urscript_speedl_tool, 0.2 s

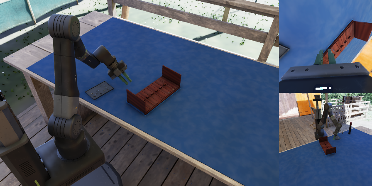R -82 894 1060, 60 78 -15, 79 -57 22, 16. Base. Camera 958, -1 68 73, 100 2 0

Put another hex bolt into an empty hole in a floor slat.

speedl(in_tool([0.052, -0.109, -0.111, -0.09, -0.30, -0.98]), a=5)
rq_move(218)
set_base([0.000, 0.000, 0.00])
